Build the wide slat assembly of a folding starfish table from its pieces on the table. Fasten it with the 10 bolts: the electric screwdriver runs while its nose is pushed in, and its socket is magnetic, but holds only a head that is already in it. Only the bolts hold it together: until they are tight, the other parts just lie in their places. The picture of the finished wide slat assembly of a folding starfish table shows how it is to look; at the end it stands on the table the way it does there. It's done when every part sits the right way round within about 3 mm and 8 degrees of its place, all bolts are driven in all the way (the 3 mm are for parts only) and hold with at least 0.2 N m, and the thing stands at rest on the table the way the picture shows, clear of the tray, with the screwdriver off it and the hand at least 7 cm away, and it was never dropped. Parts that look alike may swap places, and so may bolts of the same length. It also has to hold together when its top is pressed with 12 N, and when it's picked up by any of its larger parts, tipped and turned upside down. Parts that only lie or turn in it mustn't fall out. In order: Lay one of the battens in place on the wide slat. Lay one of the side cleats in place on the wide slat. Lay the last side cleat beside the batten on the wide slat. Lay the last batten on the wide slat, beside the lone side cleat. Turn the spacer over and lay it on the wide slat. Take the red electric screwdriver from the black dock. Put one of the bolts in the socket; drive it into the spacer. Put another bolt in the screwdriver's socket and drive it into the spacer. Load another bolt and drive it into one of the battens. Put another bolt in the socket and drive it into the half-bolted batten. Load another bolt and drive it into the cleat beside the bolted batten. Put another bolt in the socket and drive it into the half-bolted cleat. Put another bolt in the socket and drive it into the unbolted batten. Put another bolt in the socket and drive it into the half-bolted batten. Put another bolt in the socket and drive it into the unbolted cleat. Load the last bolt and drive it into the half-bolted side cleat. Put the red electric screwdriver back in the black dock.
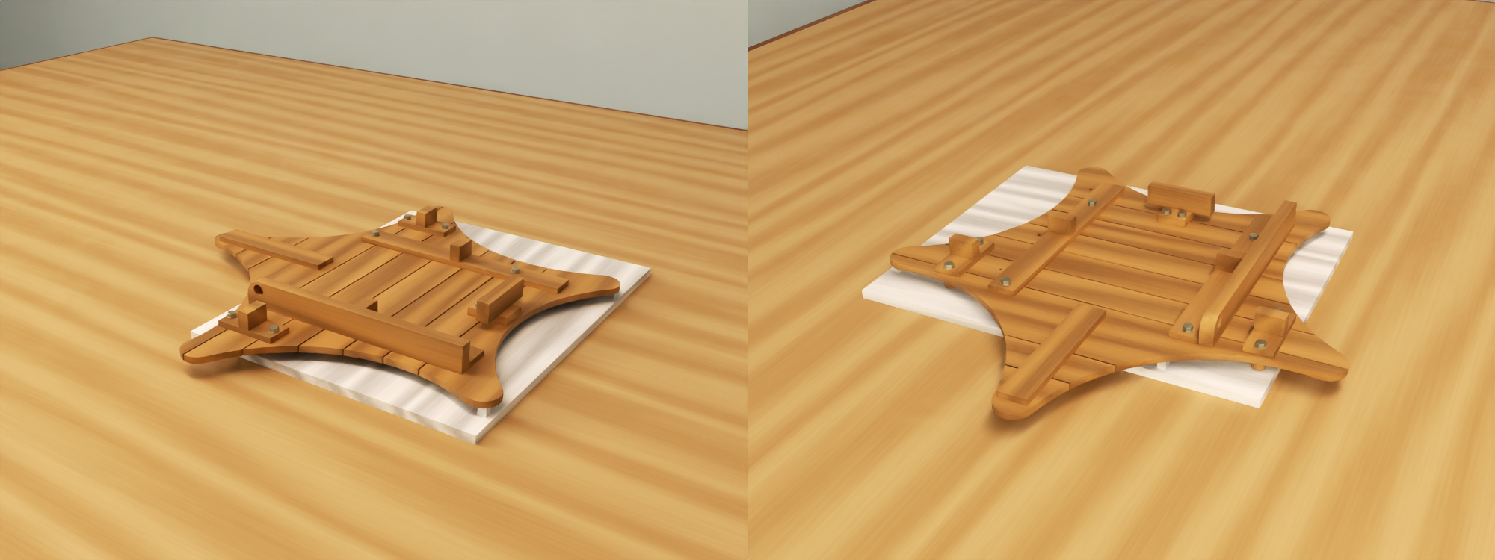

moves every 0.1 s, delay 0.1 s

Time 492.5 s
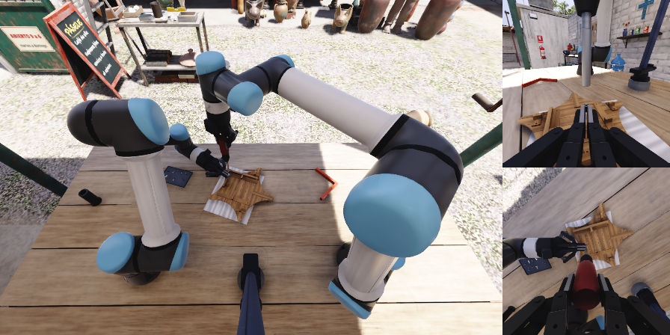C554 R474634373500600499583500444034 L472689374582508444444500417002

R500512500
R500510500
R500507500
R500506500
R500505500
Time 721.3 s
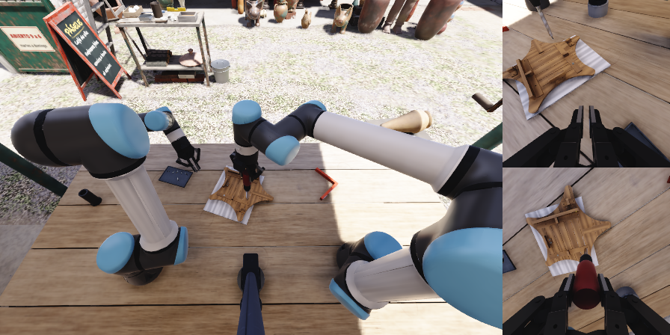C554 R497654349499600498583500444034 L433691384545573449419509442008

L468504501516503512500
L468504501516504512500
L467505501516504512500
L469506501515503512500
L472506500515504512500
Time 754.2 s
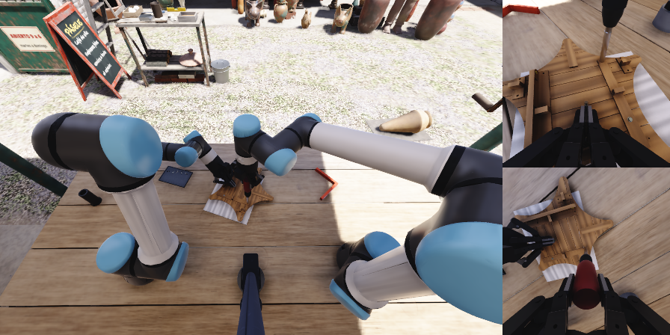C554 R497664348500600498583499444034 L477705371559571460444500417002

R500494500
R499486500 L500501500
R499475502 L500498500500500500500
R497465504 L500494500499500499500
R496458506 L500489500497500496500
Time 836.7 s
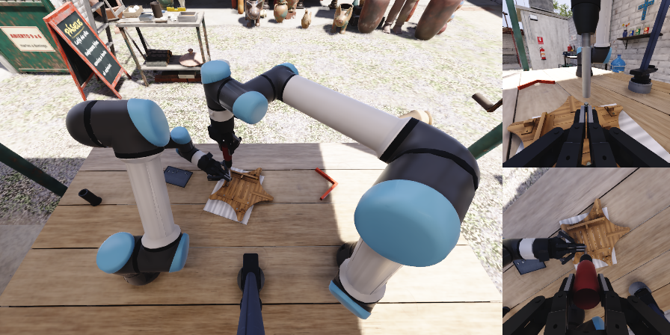C554 R477638369500600498583499444034 L475689370583507444444500417002

R500505500
R500505500
R500505500
R500506500
R500507500
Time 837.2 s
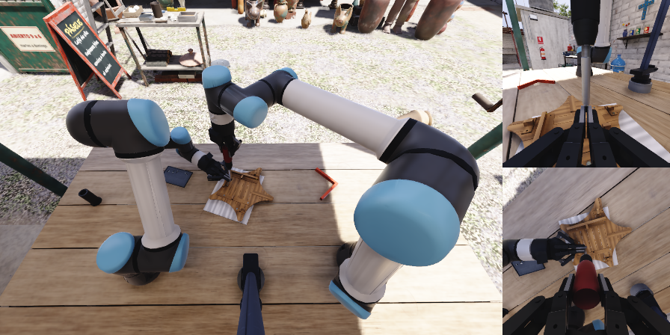C554 R477641369500600498583499444034 L475690370583507444444500417002

R500506500
R499505501
hold
R499503501
hold
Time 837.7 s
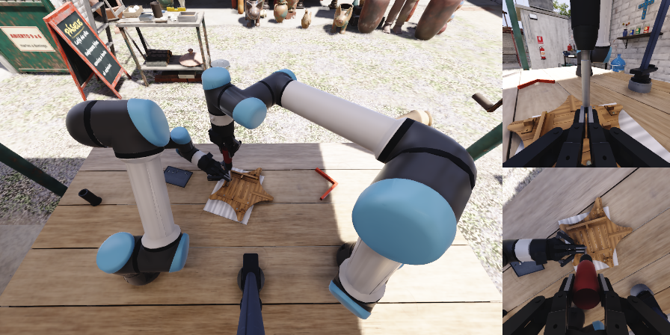C554 R477642369500600498583499444034 L475690370583507444444500417003

R499503500
R500501500
R500499500
R500499500
hold
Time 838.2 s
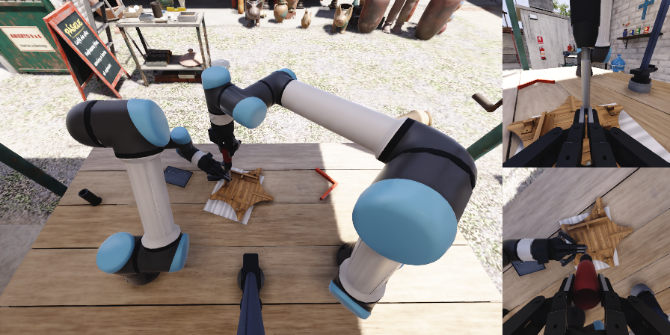C554 R477641369499600498583500444034 L475690370583507444444500417002

hold
hold
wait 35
L500499500499500500504
hold
hold
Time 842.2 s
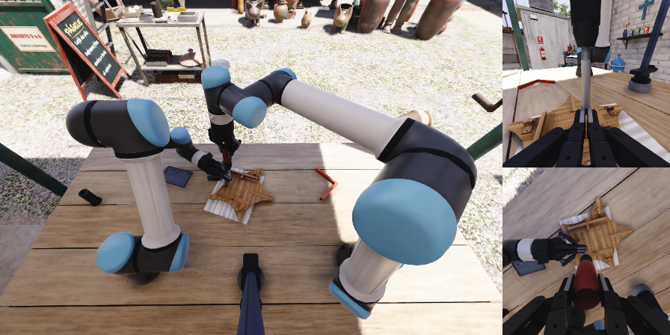C554 R476641369500600498583499444034 L475689370583507444444499417011

L500500500
R500500500 L499499501
L496498503
L492496505
L486495509501500501500
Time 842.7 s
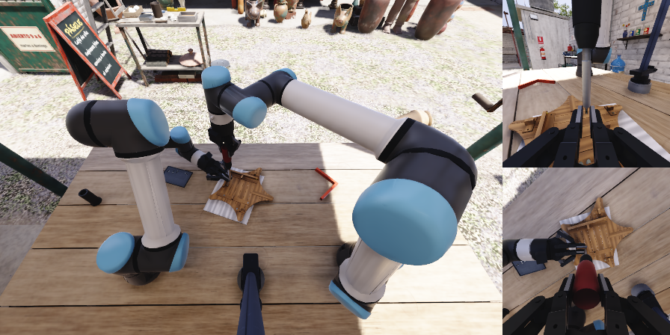C554 R476641369499600499583500444034 L474689371583507444444499417010

R501501498 L479494512501500502500
R503498495 L473495514502500505500
R506497489 L470497513502500509500
R510497480 L468499512503500513500
R515498471 L468502510505499515500
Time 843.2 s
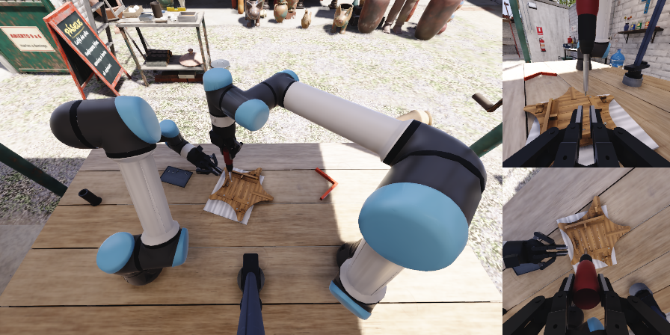C554 R478641365499600498583499444034 L460687377582517445445496417010

R519500464 L468504509506499517500
R520504461 L467505508506499518500
R520512463 L467505508506498518500
R518519467 L468505508506497518500
R514523474 L468504508506497518500
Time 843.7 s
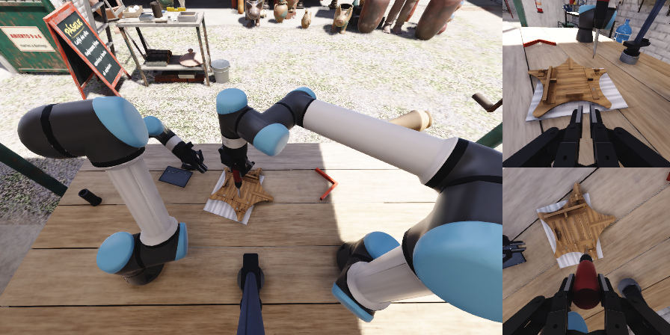C554 R490647345499600499583500444034 L440689382572549452451487414010

R510522481 L467504509506497518500
R506516488 L467505509506497518500
R503509493 L466505509507497518500
L467504508507497518500
R501500499 L467504508507496517500
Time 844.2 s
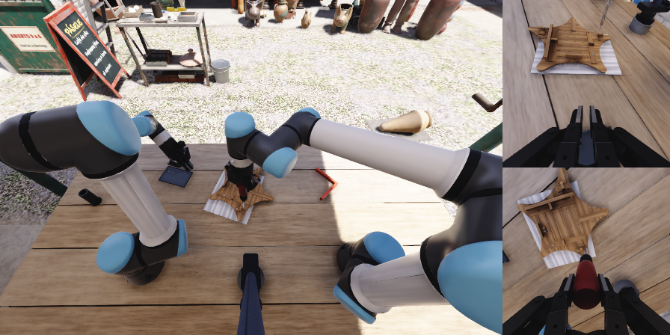C554 R493655339500600498583499444034 L424691386557573462461483410010

R500499500 L467504509508496517500
L467504509508496517500
L467504509508495517500
L467504509509495517500
L469505508509495517500
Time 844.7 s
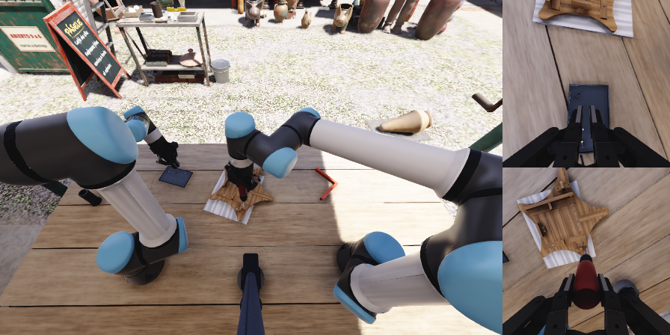C554 R493655339500600498583499444034 L404694391532592479475486404010

L471506508509495517500
L476509507509495516500
L483511505509495515500
L491512503508495513500
L496511501507496511500
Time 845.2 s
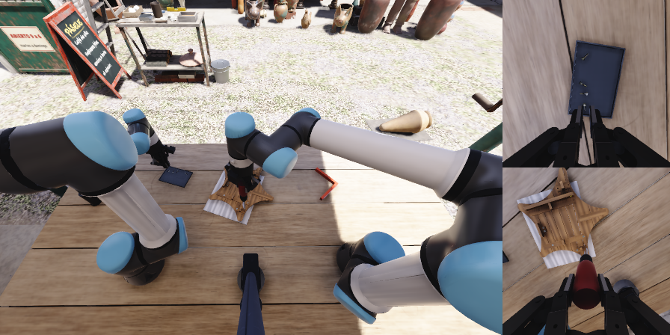C554 R493655339500600498583499444034 L392698394509599494486495401010

L499509500505498507500
L500506500503499504500
L500503500
hold
hold
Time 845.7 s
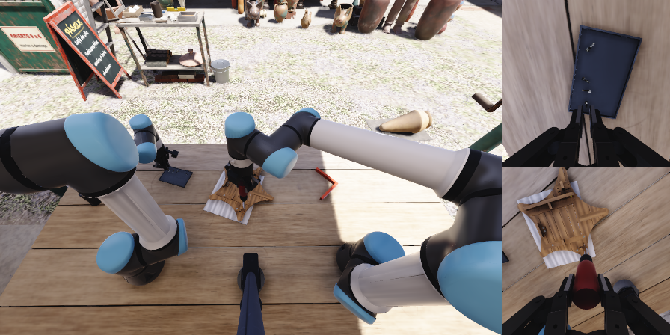C554 R493655339500600498583499444034 L392701395500600500489500401010

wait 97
R500500500
R500503498
R499506497
R499508499
R500509500
R500509500
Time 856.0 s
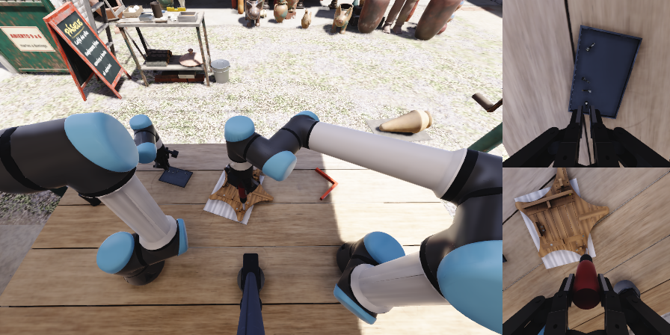C554 R493657338500600498583499444034 L392701395500600500489500401010

R500509500
R500507500
R500506500
R500503500
hold
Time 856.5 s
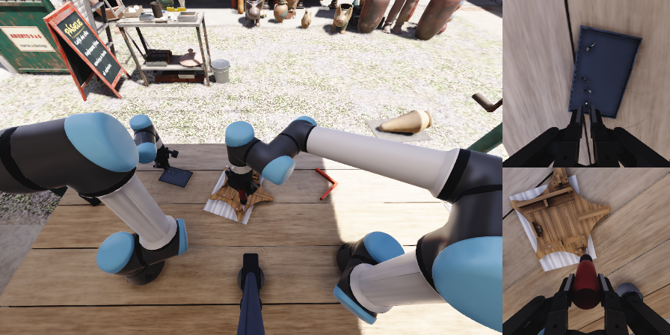C554 R492661338500600498583499444034 L392701395500600500489500401010

R500502500
R500503500
R500504500
hold
hold
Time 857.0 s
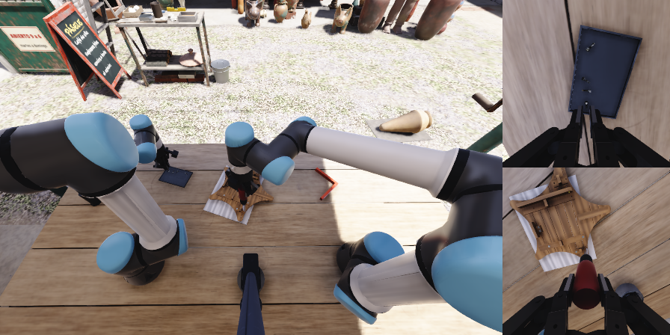C554 R492662338500600498583499444034 L392701395500600500489500401010

hold
hold
hold
hold
R500504500
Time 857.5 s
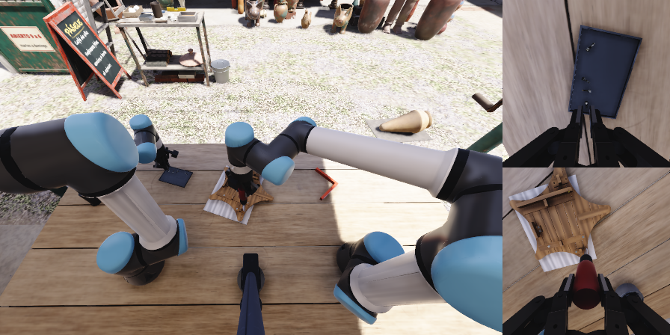C554 R492662338500600498583499444034 L392701395500600500489500401010

hold
hold
hold
R501504499
hold
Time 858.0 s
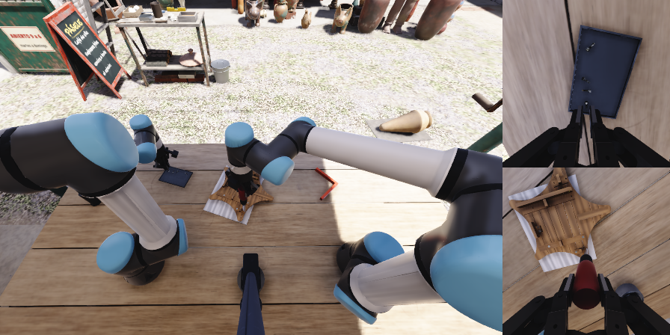C554 R492662338500600498583499444034 L392701395500600500489500401010

hold
R500503500
R500504500
hold
hold
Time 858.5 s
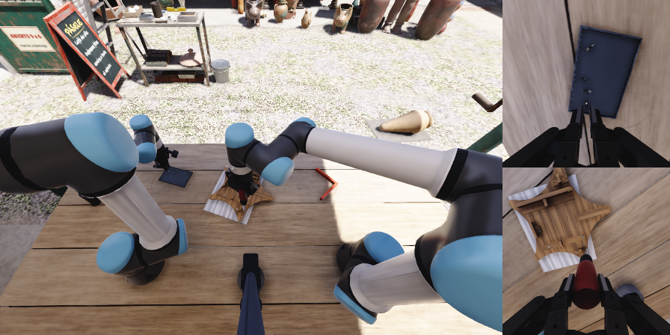C554 R492663338500600498583499444034 L392701395500600500489500401010

R500504500
hold
hold
hold
R501504499
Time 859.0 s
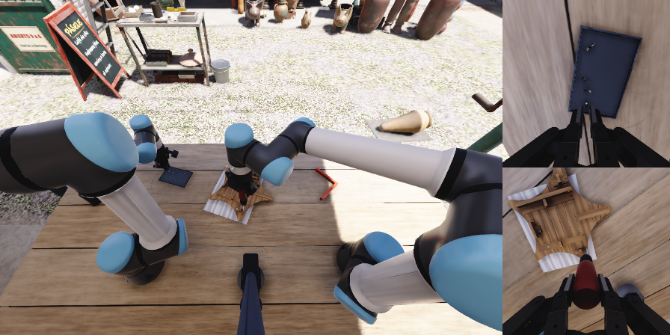C554 R492663338500600498583499444034 L392701395500600500489500401010

hold
hold
hold
R500504500
hold
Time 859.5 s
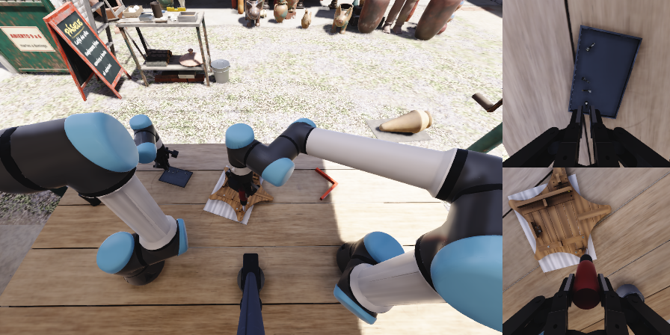C554 R493663338500600499583499444034 L392701395500600500489500401010

hold
hold
hold
hold
R500504500
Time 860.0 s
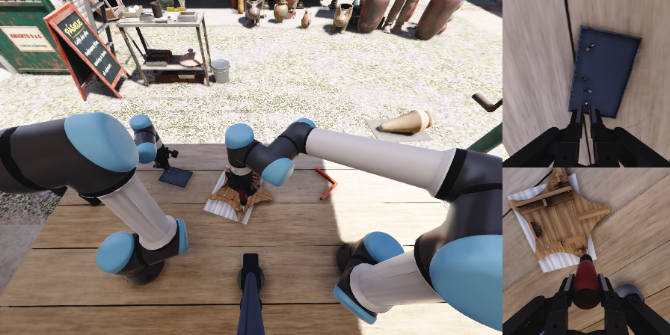C554 R492663338500600498583499444034 L392701395500600500489500401010

hold
hold
hold
hold
R500504499
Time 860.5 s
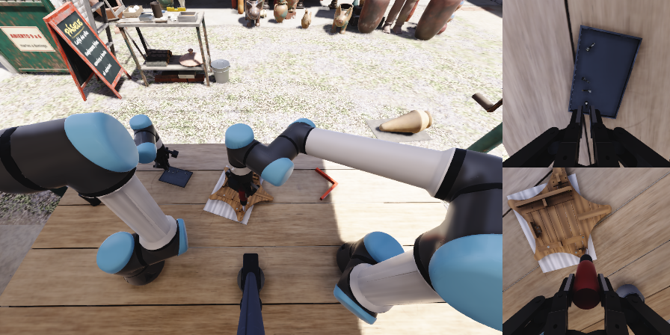C554 R492664338500600498583499444034 L392701395500600500489500401010

hold
L500501500
L500503500
L500507500500499500500
L500512500
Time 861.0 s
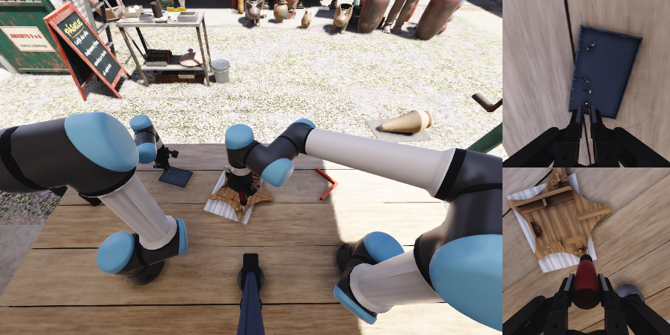C554 R492664338500600498583499444034 L392702395500600500489500401010

R500504500 L500515500500499500500
L500514500
L500510500
L501506500
L500503500
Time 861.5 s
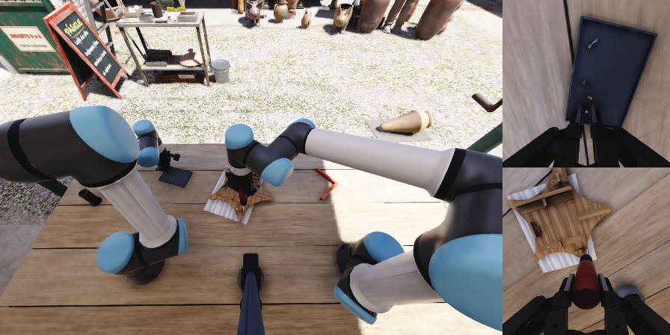C554 R492664338500600498583499444034 L392708395500600500491500400010

L500501500
L500501500500499501497
L500500500
L500500500500500500500
L500500500
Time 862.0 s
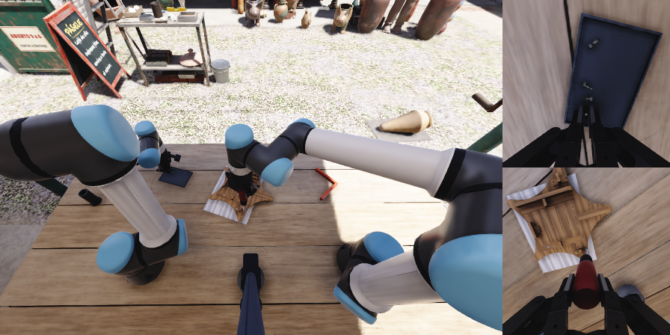C554 R492664338500600498583499444034 L392709395500600500492500400007

L500500499500500500497
L500500496
L500500493
L500500489
L500500487
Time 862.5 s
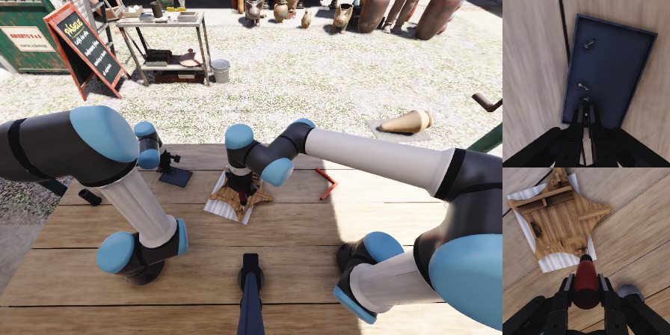C554 R492664338500600498583499444034 L392709393500600500492500400006

L500500488
L500500491500500500504
hold
L499500499
L496500500
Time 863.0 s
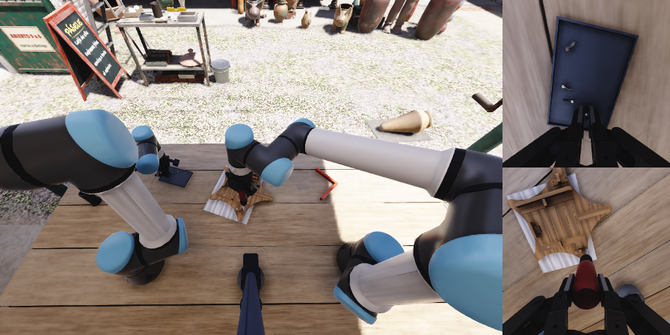C554 R492664338500600498583499444034 L392709388500600500491500400006

L493500501
L491500501
L492501501
L495501501
L498502500
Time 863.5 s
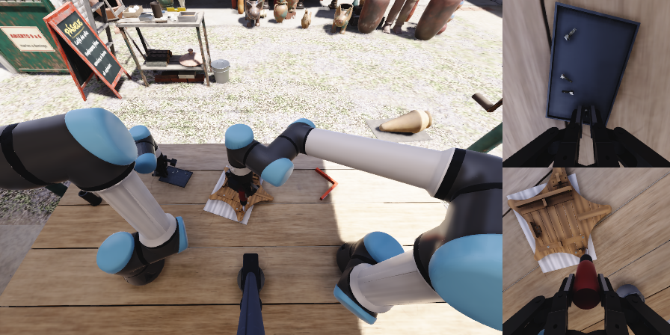C554 R492664338500600498583499444034 L388709388500600500491500400010

hold
hold
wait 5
L500501500500500500495
L500501500500500500495
L500501500499500500495
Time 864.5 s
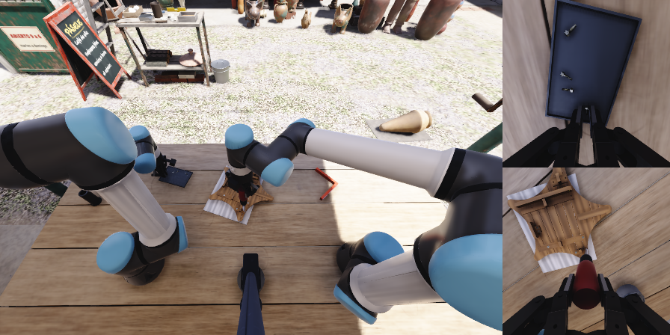C554 R492664338500600498583499444034 L388709388500600500491500400006

hold
L500501500500500500500
hold
hold
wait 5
L500501500500500500504
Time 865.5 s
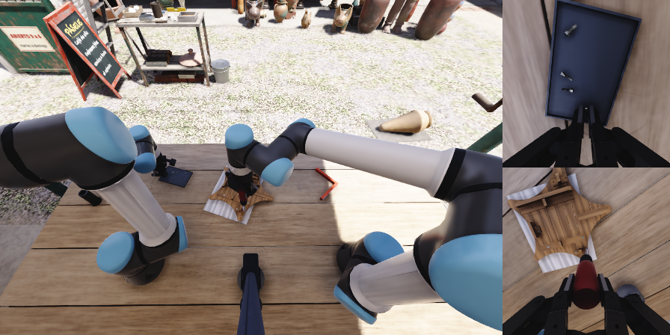C554 R492664338500600498583499444034 L388709388500600500491500400006

hold
L501501500
L501499500
L500495500
L500488500
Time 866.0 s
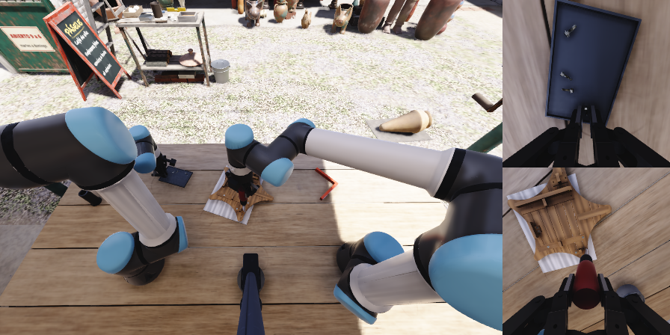C554 R492664338500600498583499444034 L388709388500600499491500400010

L500483500500500500503
L500484500
L500488500500500500495
L500493500
hold
